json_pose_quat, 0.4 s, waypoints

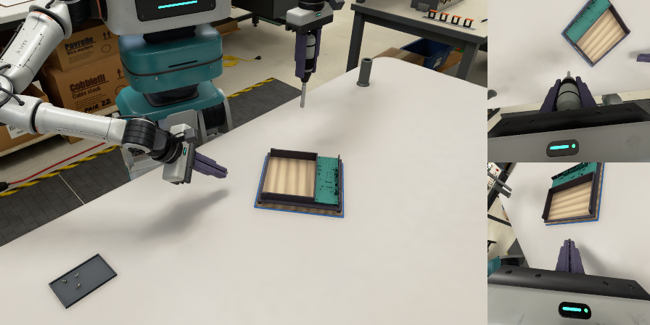R 396 -14 62, -9 71 -70, 69 -47 -56, 2. L 308 284 239, 0 0 -100, 28 -96 0, 37. Base. Camera 1157 -319 718, -71 35 -61, 45 89 -1
{"right": {"position": [0.396, -0.014, 0.062], "rotation": [0.373, -0.850, -0.358, -0.104], "gripper": 0.002}, "left": {"position": [0.308, 0.284, 0.239], "rotation": [0.000, -0.990, -0.142, 0.000], "gripper": 0.037}, "base": [0.000, 0.000, 0.000]}

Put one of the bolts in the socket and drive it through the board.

{"right": {"position": [0.358, 0.098, 0.067], "rotation": [0.455, -0.713, -0.484, -0.223], "gripper": 0.000}, "left": {"position": [0.308, 0.284, 0.240], "gripper": 0.020}}
